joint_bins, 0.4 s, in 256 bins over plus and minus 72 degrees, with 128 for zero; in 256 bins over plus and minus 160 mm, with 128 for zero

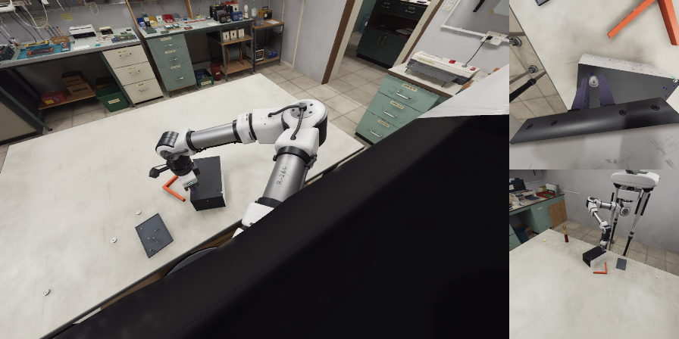R joints 62 101 -103 121 -87 73 -34, 654 -27 131, 0 1 -100, 100 0 0, 17. Torso joints 678. Base. Head -32 52. Camera 233 -40 701, 52 -33 -79, -53 -85 0

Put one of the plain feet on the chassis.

127 127 126 129 125 127 131 23 128 128 128 128 128 128
